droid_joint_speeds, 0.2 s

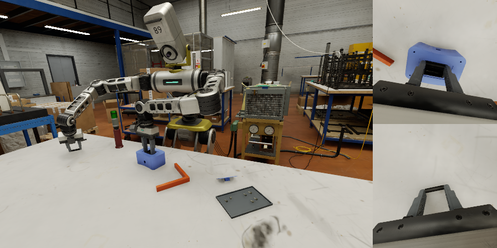R joints 85 65 -115 79 -102 80 -37, 394 -516 18, -23 -34 -91, -82 57 0, 42. L joints 78 15 -94 105 -103 86 79, 350 -7 70, 0 0 -100, -21 -98 0, 42. Torso joints 372. Base. Camera 934 491 406, -86 -44 -28, -44 90 -5

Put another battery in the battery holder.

[0.00, 0.00, 0.00, 0.00, 0.00, 0.00, 0.00, 0.71, 0.00, 0.00, 0.00, 0.00, 0.00, 0.00, 0.00, 0.71, 0.000, 0.000, 0.000, 0.00]
